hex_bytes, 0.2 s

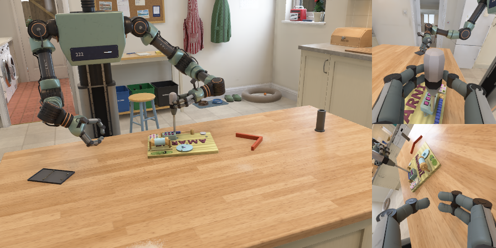R -368 511 1294, 77 57 27, -20 63 -76, 14, tips 0 -16 129, 12 15 131, -12 15 131. L -71 430 1488, -91 20 -37, -38 0 93, 27, tips 0 22 144, 12 -23 146, -12 -22 146. Base. Camera 617, -1 34 94, 100 4 0

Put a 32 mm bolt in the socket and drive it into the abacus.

800800800800800800E3F80080080080080080080080080080780A7FC85A805801E68800800800800800800800800800800800800
